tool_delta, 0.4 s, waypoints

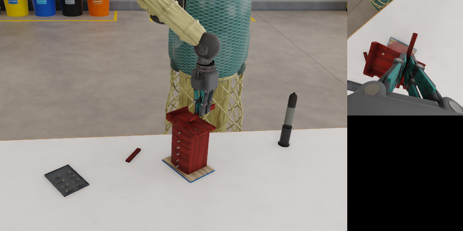R 120 618 1166, 0 100 0, 74 0 -67, 7. Base. Camera 854, 1 49 87, 100 -3 0

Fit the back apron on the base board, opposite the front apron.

R503497499500500465493 B500500500
